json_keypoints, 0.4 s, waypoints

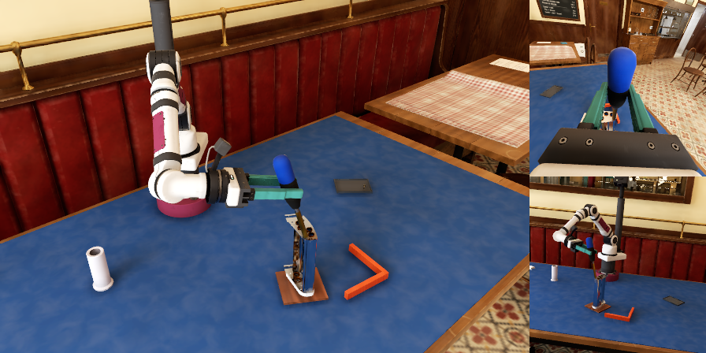R 339 -372 312, 93 32 -17, 32 -95 0, 34. Camera 354 -1134 804, -8 85 -52, 100 9 0
{"arm": {"points": [227.3, -409.9, 332.0, 330.6, -346.3, 311.5, 348.0, -397.8, 311.5]}}

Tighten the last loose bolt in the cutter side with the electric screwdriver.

{"arm": {"points": [232.5, -407.4, 346.1, 340.7, -360.4, 321.8, 347.1, -379.4, 321.9]}}
